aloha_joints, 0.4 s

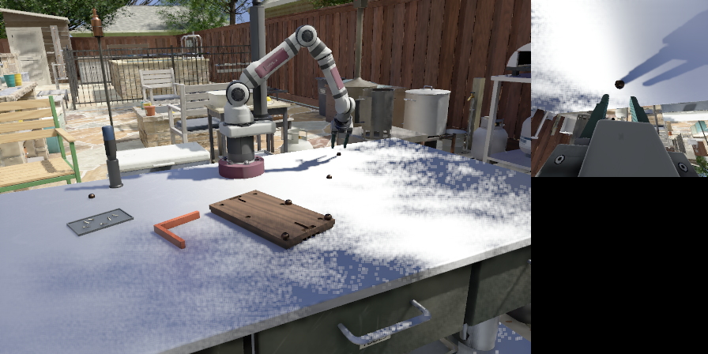R joints -72 47 108 57 49 25, -19 438 44, -57 29 -77, -46 -89 0, 38. Camera 1343 -471 444, -88 37 -31, 40 92 -3
[-1.257, 0.825, 1.882, 0.997, 0.861, 0.440, 0.48]

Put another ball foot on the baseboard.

[-1.258, 0.853, 1.871, 1.018, 0.853, 0.418, 0.43]
